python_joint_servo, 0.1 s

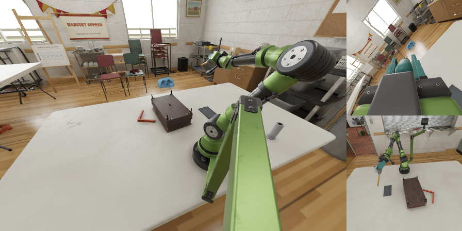R joints 21 -30 -47 131 11 -14 8, 121 -419 398, 46 -88 -12, -77 -33 -54, 39. Camera 16 421 561, 33 -73 -60, -91 -41 0
arm.servo_j([0.368, -0.532, -0.815, 2.279, 0.191, -0.236, 0.132])
arm.gripper.move(0.039)

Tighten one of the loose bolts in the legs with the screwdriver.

arm.servo_j([0.506, -0.350, -0.640, 2.121, 0.204, 0.111, 0.107])
arm.gripper.move(0.000)
